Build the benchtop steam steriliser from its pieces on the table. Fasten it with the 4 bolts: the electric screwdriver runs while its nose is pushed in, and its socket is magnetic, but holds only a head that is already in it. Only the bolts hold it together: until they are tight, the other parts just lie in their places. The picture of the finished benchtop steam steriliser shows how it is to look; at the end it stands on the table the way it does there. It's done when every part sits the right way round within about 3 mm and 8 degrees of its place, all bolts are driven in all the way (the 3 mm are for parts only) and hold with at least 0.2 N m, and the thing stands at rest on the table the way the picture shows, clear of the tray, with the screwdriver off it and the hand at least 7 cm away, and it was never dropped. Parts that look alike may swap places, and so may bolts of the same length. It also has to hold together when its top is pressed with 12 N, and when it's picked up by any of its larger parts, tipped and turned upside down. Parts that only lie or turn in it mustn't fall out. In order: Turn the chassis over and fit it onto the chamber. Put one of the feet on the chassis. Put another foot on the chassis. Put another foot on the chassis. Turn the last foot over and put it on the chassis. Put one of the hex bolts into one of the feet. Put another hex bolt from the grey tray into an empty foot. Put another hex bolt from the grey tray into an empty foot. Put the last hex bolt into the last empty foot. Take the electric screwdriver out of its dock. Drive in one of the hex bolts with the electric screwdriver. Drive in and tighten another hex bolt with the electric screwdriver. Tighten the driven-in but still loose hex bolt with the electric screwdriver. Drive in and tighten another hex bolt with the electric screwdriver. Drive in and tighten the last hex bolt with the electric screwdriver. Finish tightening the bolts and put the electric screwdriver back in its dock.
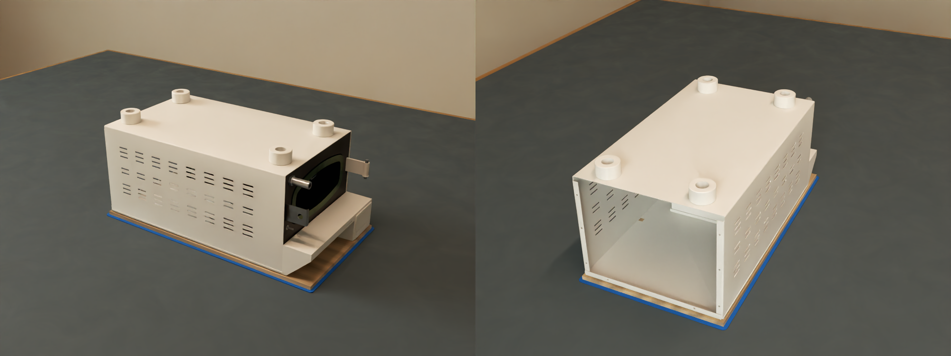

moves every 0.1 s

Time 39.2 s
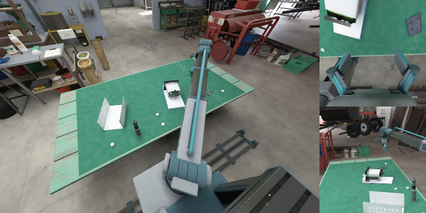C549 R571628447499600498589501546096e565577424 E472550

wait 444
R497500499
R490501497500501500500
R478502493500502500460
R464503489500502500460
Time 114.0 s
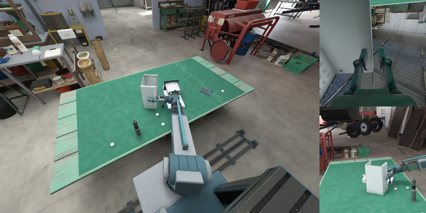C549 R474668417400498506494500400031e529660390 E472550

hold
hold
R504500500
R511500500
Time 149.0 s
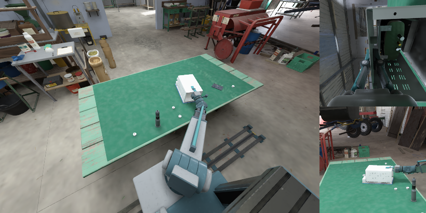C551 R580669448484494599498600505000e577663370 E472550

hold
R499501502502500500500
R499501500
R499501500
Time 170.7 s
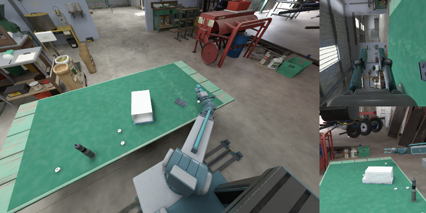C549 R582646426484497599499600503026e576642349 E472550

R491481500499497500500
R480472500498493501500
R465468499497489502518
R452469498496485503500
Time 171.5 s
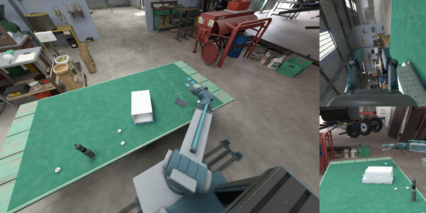C549 R554630425456505590495599491044e567625351 E472550

R435494489491479503500
R435496488490479502500
R436498485489480501500
R436501481488480500500
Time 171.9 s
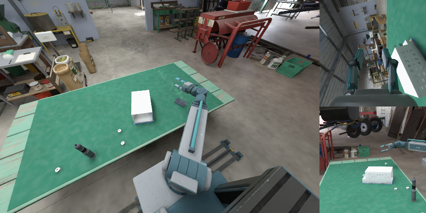C549 R531628421436514575496597478044e558620354 E472550

R436503478488480500500
R436505476487480499500
R437507476486481498500
R439508474486482497500
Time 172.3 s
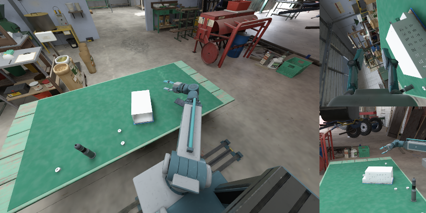C549 R511629414422524558502593465044e547616357 E472550

R440510473486482496500
R441511472486482495500
R441512472485483494500
R441513471485483493500
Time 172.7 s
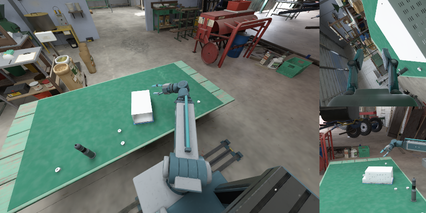C549 R487634404413538532518584449044e534613360 E472550

R442514469485484492500
R444515468485484491500
R446517466485485490500
R449518465485486489500
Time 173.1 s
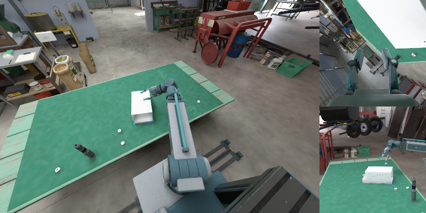C549 R467639393414550507536571440044e517612363 E472550

R450520464486487487500
R451520463487487486500
R452521463487488485500
R454523463488489484500
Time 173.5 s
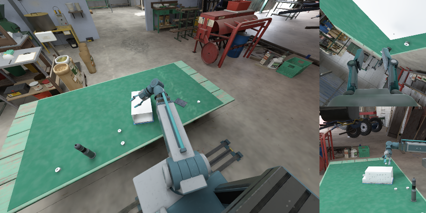C549 R449646380424563485556553436044e498612364 E472550

R456526464489490483500
R457528463490490482500
R458531463491491481500
R460534463492492480500
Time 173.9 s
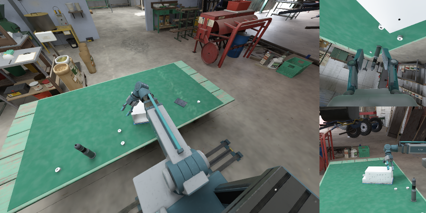C549 R433656367442575468573530438044e477614362 E472550

R463538465494493480500
R466543468496493481500
R471546473497495483500
R478548479498496487500
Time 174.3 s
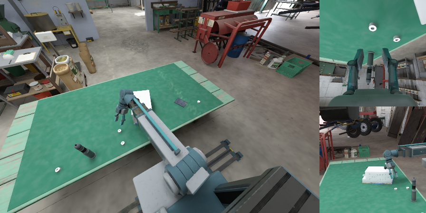C549 R421671355464584459582508444044e456622358 E472550

R485544486499498491500
R492534492
R496522496500500498500
R499511499
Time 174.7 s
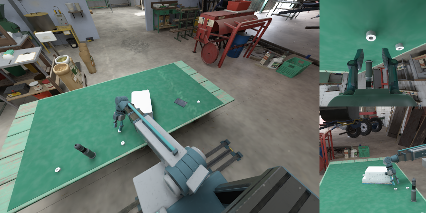C549 R417684351472586457584500445044e448632356 E472550

hold
hold
R500500500
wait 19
R500502500
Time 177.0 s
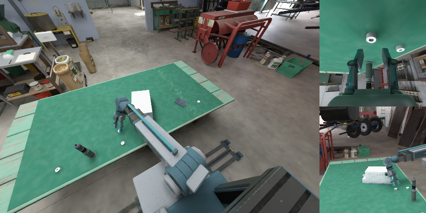C549 R417685351472586458583501445044e448633356 E472550

R499507500
R498513500
R497519500500499500500
R498521500
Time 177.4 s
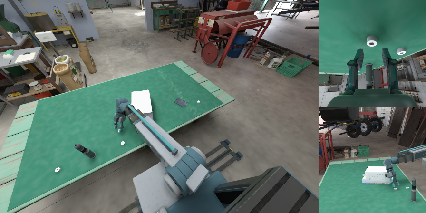C549 R416689351472586457584500445044e448636356 E472550

R499519500
R500514500
hold
hold
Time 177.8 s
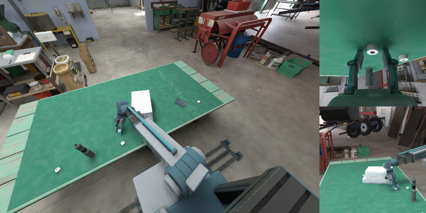C549 R416694351472586457584500446044e447641357 E472550

hold
R500500500500500499474
hold
hold
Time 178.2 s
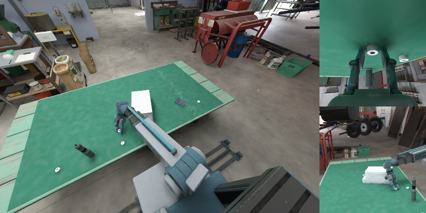C549 R416694351473586457584500446031e447641357 E472550

hold
hold
hold
hold
R500500500500500500504
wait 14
R500499500
R500494500
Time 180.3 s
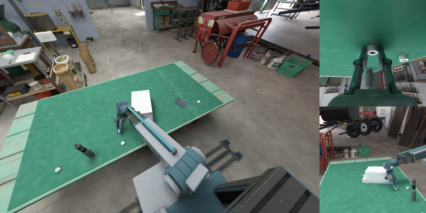C549 R416694351473586457584500446025e447640357 E472550

R500487501
R500475507500503500500
R501465516501506500500
R503461530501511500500
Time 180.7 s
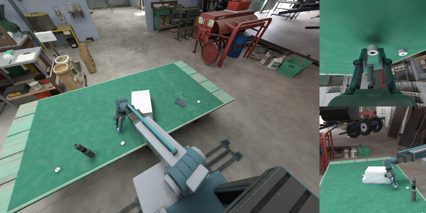C549 R416687354471586459582500443025e448634358 E472550

R504462541501515499500
R506465549500518499500
R508468552501519499500
R512470554501520500500
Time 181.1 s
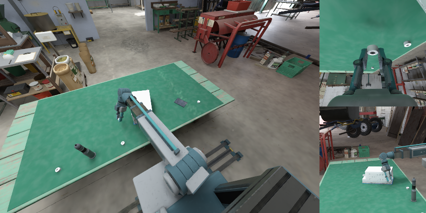C549 R418674369465587466569500428025e452623368 E472550

R514472554501520500500
R516474555501521500500
R517475555500521500500
R519478555500521500500
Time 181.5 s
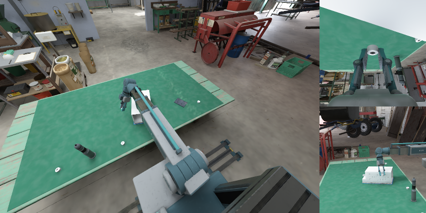C549 R424664389457587476549500413025e460615381 E472550

R522480555500521500500
R525481554500521500500
R527481552501521500500
R530483553501521501500
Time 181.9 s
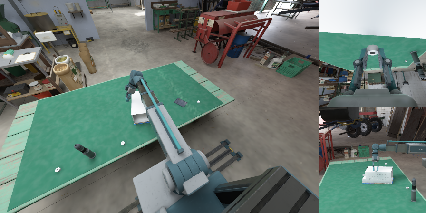C549 R433657408453587488525500403025e469609392 E472550

R533487553500521501500
R533495550500519501500
R529502543500517501500
R521509530500512501500
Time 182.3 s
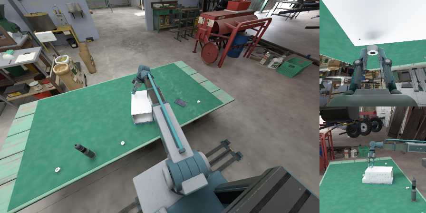C549 R444654425450586499502500400025e480607402 E472550

R512513518500508500500
R506512508
hold
hold
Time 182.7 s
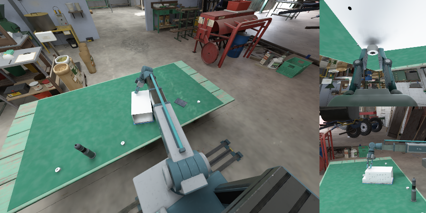C549 R447658430450586502495500400025e483610405 E472550

hold
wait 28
R498500500
R493500501
R489502501
